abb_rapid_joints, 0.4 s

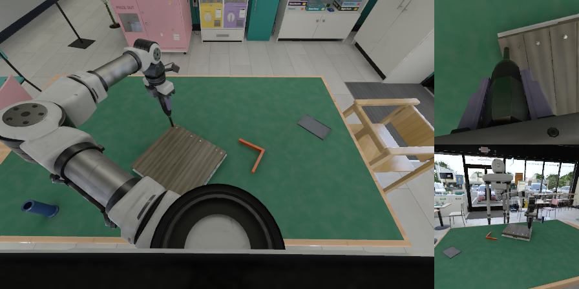R joints -66 100 99 88 80 82 12, 760 223 190, 0 1 -100, -54 -84 -1, 34. Torso joints 683. Base. Camera 238 0 701, 54 0 -84, 1 -100 0
MoveAbsJ [-66.3,99.9,99.1,88.1,80.0,81.8,12.5], vmax, fine, tool0;
g_MoveTo 33.9;
Set_torso [683.4];
Set_base [0.0,0.0,0.0];

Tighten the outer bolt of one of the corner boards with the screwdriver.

MoveAbsJ [-66.3,99.5,99.5,88.2,80.3,81.5,12.5], vmax, fine, tool0;
g_MoveTo 23.9;
